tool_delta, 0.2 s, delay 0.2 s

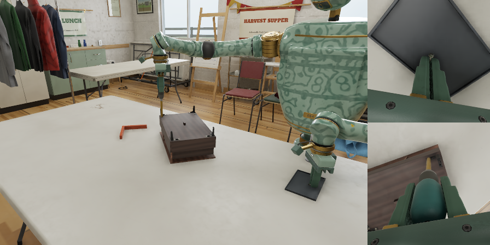R -110 272 1140, -1 100 0, -12 0 99, 34. L 438 500 702, 0 100 0, 11 0 99, 2. Base. Camera 515, 0 36 93, 100 1 0

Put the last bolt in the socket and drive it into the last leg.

R500500505500500500466 L500500500500500500498 B500500500
